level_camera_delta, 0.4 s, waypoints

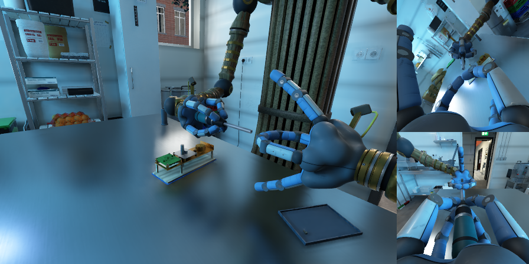R 62 141 528, 58 1 -81, -58 71 -40, 24, tips 0 -21 178, 21 1 178, -2 23 178, -22 -1 177. L 155 140 404, -59 1 81, 81 3 59, 0, tips 0 9 163, 134 0 166, 0 -9 164, -134 0 167. Base. Camera 345, 0 32 95, 100 -1 0

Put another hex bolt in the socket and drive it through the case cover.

R500500500500500500486t502528482i460499469m501461471r537503473 L498499500503500499500t500498498i500500500m500503498r500500500 B500500501
